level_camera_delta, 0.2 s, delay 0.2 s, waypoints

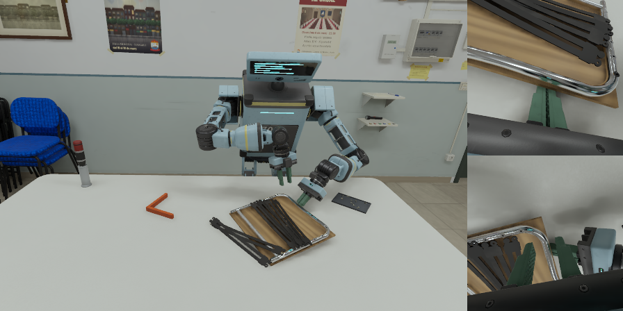R 238 549 1042, 19 98 -12, 90 -12 42, 30. L 287 634 977, -64 68 -37, -51 -2 86, 2. Base. Camera 654, 1 38 92, 100 -2 0

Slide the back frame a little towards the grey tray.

R500500500 L501499501500500500498 B500500500
